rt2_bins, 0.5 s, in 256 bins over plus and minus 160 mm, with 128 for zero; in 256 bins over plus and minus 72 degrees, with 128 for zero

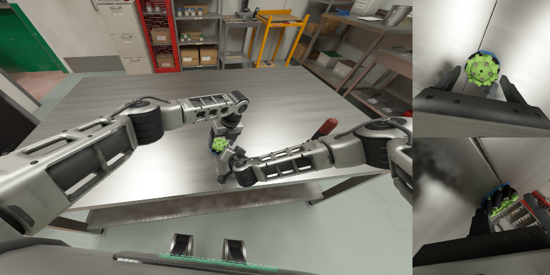R 466 -66 20, 79 12 -60, 17 90 39, 0. L 483 -25 41, -6 16 -99, 35 -92 -17, 88. Base. Head 5 50. Camera 116 7 516, 64 6 -77, 9 -100 0

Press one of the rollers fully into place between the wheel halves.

0 128 127 128 128 128 128 255 128 128 128 128 128 128 51 128 128 128 128 128
